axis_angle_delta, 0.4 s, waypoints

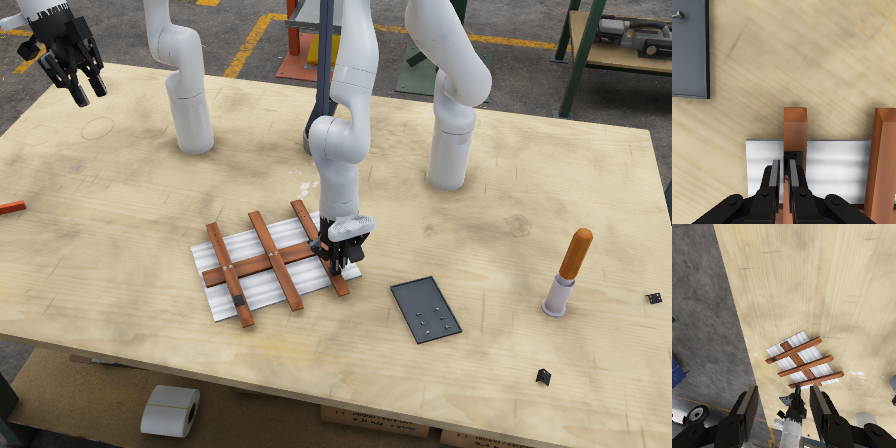R 400 -345 381, 24 40 -89, -97 5 -24, 51. L 430 136 60, 0 0 -100, 57 -82 0, 8. Camera 1254 307 1014, -69 -15 -71, -21 98 0

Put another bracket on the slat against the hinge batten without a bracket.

right position: 0.0 0.0 0.0
left position: 0.8 2.0 5.3; rotation: 0.33 -0.12 0.93 3.1; gripper: 0.9
